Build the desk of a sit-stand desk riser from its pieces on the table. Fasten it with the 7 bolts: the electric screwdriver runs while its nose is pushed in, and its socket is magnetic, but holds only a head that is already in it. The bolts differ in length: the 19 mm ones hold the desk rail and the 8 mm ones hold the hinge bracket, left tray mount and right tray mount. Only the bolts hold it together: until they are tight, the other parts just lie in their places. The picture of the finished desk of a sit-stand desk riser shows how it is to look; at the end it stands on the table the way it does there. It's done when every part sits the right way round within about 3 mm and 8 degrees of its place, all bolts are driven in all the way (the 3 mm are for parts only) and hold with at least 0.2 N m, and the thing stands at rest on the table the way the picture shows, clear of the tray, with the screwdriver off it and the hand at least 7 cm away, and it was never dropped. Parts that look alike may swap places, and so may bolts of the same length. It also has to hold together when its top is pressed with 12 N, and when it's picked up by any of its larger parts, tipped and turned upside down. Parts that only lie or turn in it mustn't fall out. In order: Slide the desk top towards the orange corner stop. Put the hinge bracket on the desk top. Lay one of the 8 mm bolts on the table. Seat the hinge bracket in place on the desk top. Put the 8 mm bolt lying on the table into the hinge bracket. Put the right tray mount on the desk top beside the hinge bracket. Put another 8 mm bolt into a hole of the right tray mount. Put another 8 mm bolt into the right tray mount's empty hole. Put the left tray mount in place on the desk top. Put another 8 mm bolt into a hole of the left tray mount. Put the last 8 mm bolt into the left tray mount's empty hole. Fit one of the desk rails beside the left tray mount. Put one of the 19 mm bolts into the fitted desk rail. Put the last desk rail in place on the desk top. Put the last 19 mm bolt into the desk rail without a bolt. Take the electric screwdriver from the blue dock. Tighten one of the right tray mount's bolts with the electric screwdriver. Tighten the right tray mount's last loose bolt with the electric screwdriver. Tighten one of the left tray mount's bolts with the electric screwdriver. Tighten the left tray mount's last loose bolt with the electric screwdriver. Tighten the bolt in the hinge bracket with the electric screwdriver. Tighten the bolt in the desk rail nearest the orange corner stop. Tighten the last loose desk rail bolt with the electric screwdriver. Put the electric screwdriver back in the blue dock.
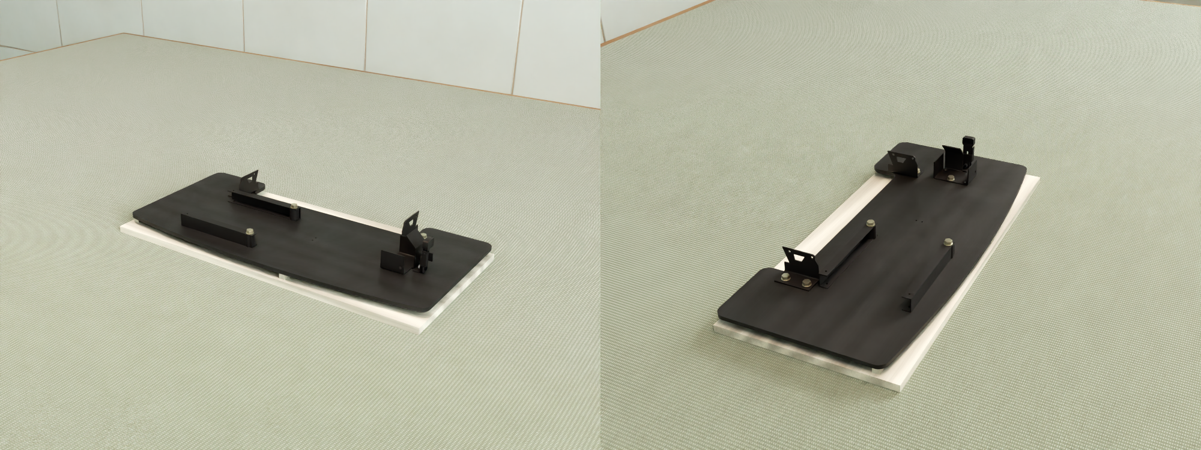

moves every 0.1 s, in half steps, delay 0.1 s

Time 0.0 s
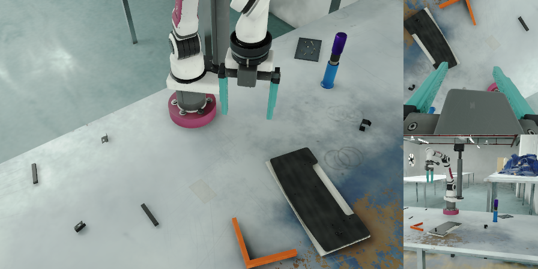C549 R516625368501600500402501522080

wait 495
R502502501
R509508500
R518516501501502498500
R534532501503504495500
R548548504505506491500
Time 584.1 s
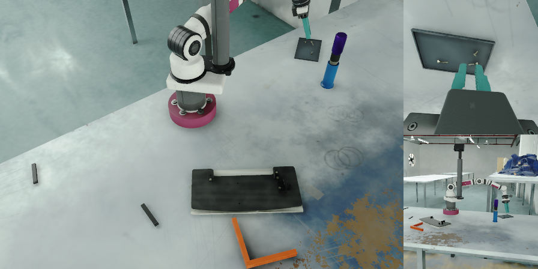C549 R602705554532594490526501597015

R503518504
hold
R500502500
hold
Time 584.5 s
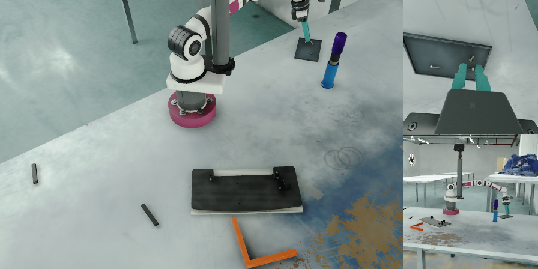C549 R603709556532594492525500597015

hold
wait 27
R500502500
R500506500500502500500
R498508499500504500500
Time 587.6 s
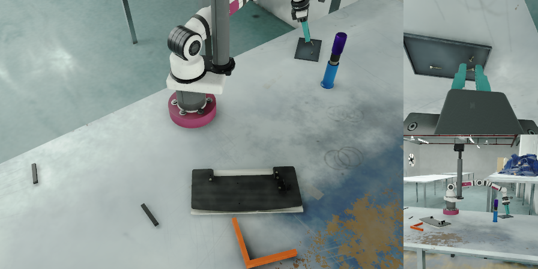C549 R603709556532594492525500597015

R498508499
R498508499
R499508502
R499508502
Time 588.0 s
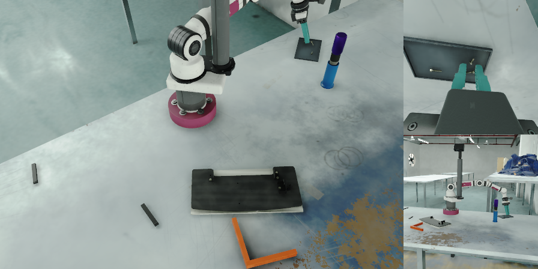C549 R602711555532594491527500596015

hold
R501504498
hold
R500502500
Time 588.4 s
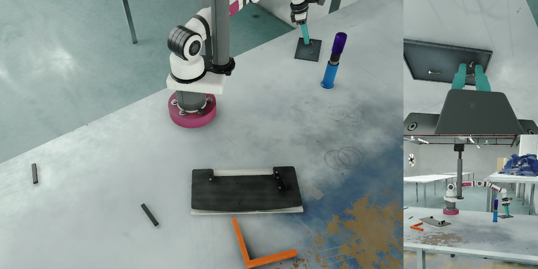C549 R602712555532594491527500596015

R499502502
R499504502
R500504500
hold
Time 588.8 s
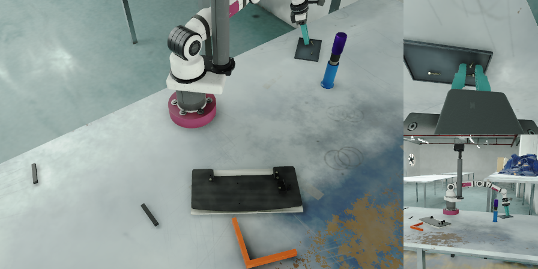C549 R602713556532594491527500596015

R498504499
hold
R498506499
R500500500
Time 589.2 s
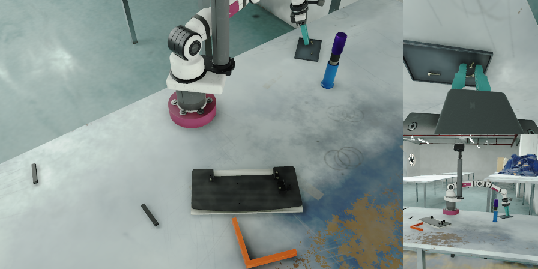C549 R602713556532594491527500596015

hold
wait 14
R500500500500500500485
hold
hold
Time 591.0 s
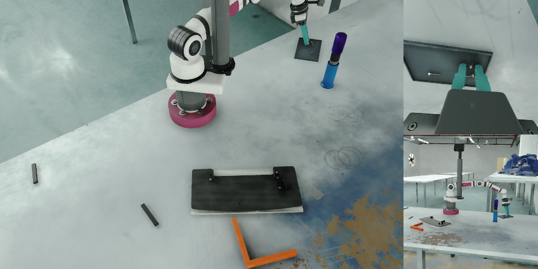C549 R602713556532594491527500596015

hold
hold
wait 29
R499498497500502500500
R493488484497512501500
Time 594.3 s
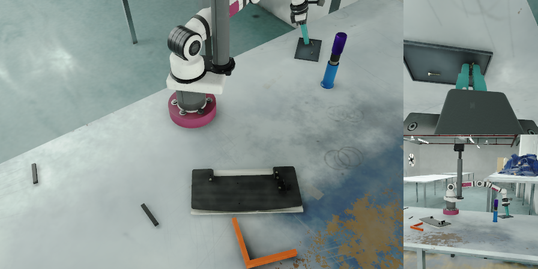C549 R602713556532594491527500596006

R487478470494526503500
R480480454492544502500
R480490443492560502500
R481498444496570503500
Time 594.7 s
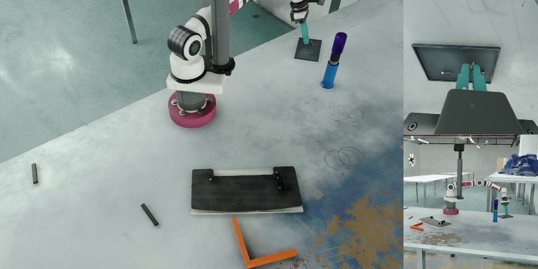C549 R600710550529594483543503590006

R482500451500574500500
R482502455502576497500
R482502458502576497500
R484502463502570497500
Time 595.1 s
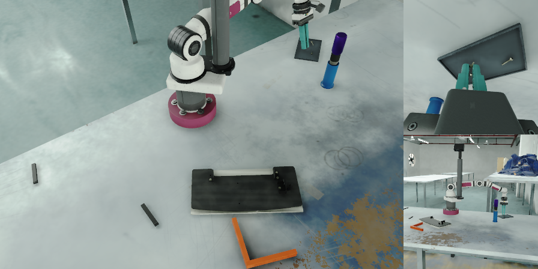C549 R597709540517594472582502557006

R487504470499560497500
R491506479499542497500
R495510488498524499500
R498510495500510500500
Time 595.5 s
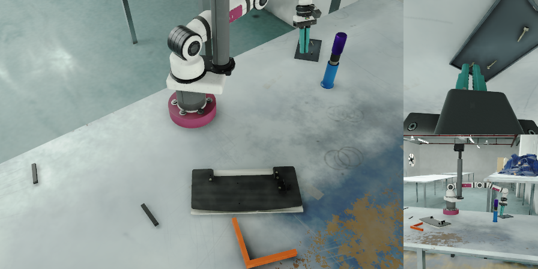C549 R595710533505594467599500516006

R499512497
R498508499
R500506500
hold
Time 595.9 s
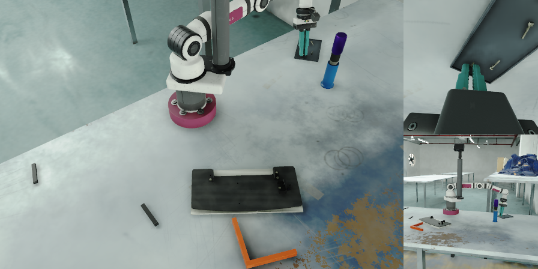C549 R595712533504594467599500513006

R500502500500500500515
R500500500500500500507
hold
hold
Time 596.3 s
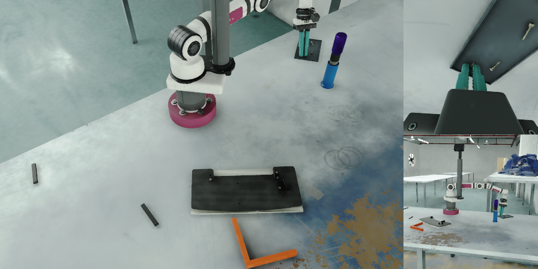C549 R595713533504594467599500513015

hold
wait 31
R499490502500502500500
R497474501502504501500
R492470502507510504500
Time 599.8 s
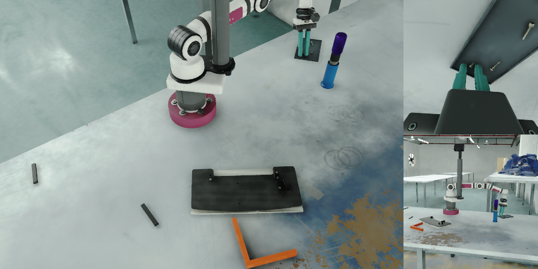C549 R594712533504594467599500513013

R481478505514518508500
R467484509521528512500
R457484515525540516500
R452484519528548520500
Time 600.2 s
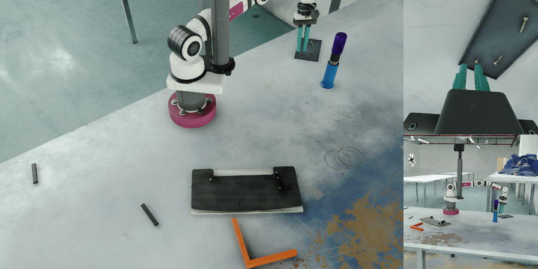C549 R591707534496597476600504501013

R452482521528552520500
R453482522528556520500
R455482523525560521500
R460482521524564523506
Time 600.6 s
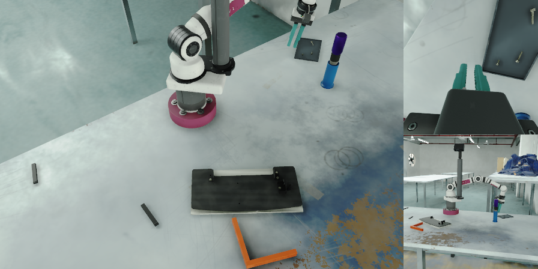C549 R581704538479598500593520468013

R468480521522566522500
R475478520521568523500
R480478519519570524496
R487480515516572525500
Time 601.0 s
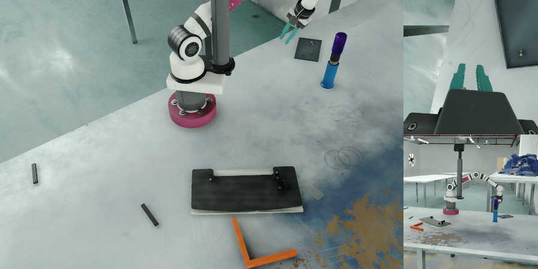C549 R574699542471591530560542432019

R494482510516572525500
R500482504513574526500
R504480497512574527500
R507482492510574531500
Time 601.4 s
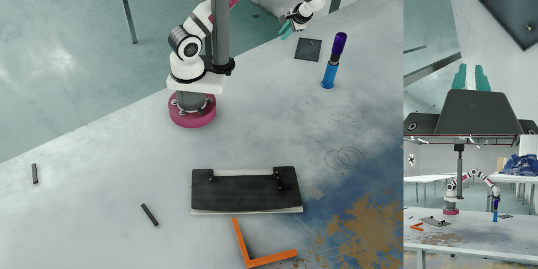C549 R573696544477583551516555418015

R508488491510572535500
R507496492513570542500
R506504497518566545500
R509510500523562549500
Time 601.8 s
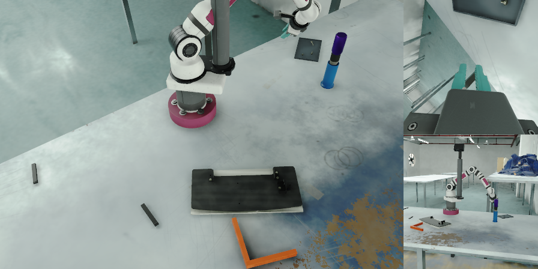C549 R574694542489572569453557433015

R518510501524560550500
R526512499527560550500
R536514493528560548500
R546516484527562545500
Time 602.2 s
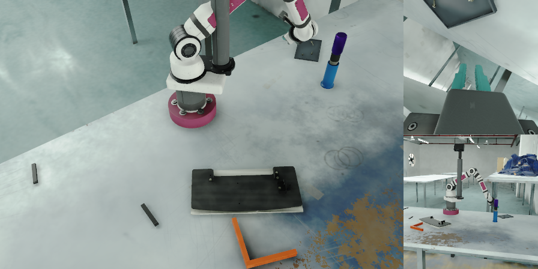C549 R577696542498558582416544467015

R552518477528564543500
R553522468526560540500
R548526463523554533500
R540530465518542526500
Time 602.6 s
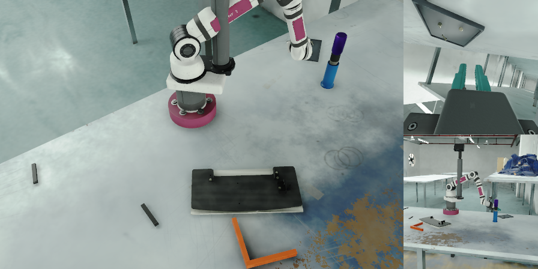C549 R588700536523542588403512519015

R525536475512528516500
R512536486505516507500
R506528494
R502516497
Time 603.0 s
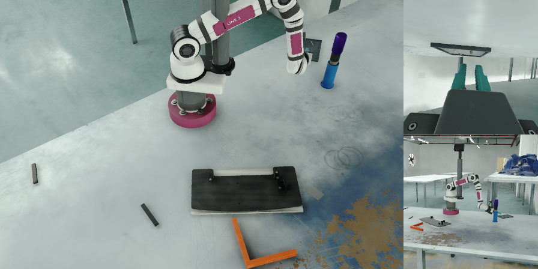C549 R592707532534538586407500537015

R500508500
hold
hold
hold
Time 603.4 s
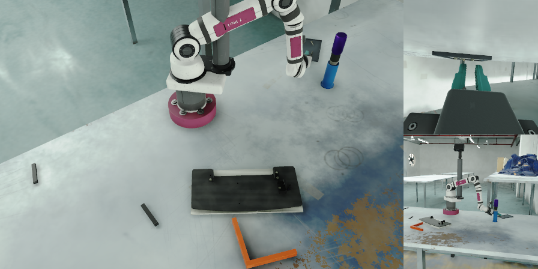C549 R593709532534538586407500537015

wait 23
R499500502
R498504503
R498506508
R501508507
